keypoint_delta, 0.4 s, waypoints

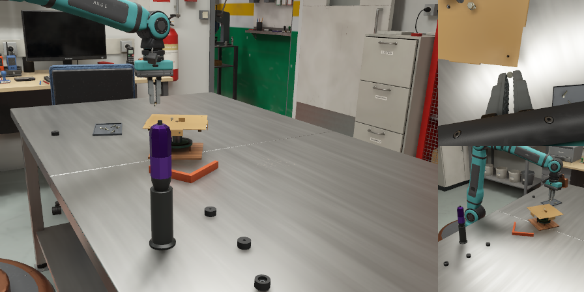R -196 260 1333, 1 100 -4, -94 0 -33, 8. Base. Camera 398, 1 29 96, 100 -2 0

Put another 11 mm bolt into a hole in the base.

R566495476493491438506491455
